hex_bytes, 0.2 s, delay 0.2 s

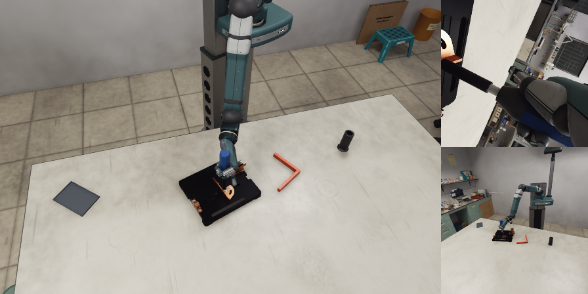R -21 889 609, -70 38 -60, 65 1 -76, 0, tips 65 96 79, 21 32 81, 6 29 68. Base. Camera 1047, 0 76 65, 100 0 0

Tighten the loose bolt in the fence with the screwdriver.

7F78047FF800800800FFF800800800800800800800800800800800800
